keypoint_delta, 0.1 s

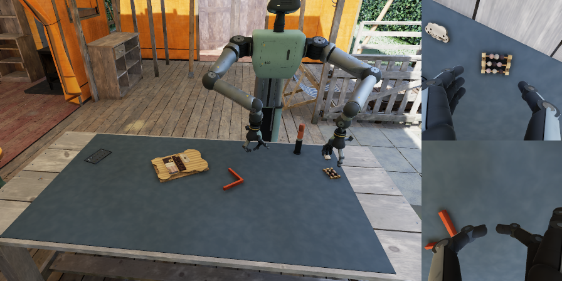R 245 888 1350, -2 100 -1, 91 2 42, 14, tips 0 -17 129, 23 102 129, 0 15 130, -23 101 131. L 692 880 1260, 0 100 0, 21 0 -98, 99, tips 0 59 145, 23 -58 147, 0 -58 147, -23 -58 147. Base. Camera 987, 0 52 86, 100 0 0

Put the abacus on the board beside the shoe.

R500500500496500498505500502t500500500i500500500m500500500r500502498 L500501500500500495498500504t500501501i500500500m500500500r500500500 B500500500
